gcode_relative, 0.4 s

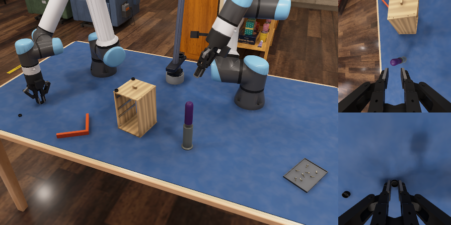R 458 -532 28, 0 0 -100, -91 41 0, 15. L 437 259 331, 31 -35 -89, -93 6 -35, 28. Camera 1363 506 845, -75 -30 -59, -37 93 0

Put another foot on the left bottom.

T1 G91 G1 X-0.9 Y10.5 Z28.8 A0.0 B0.0 C0.0 S8.0
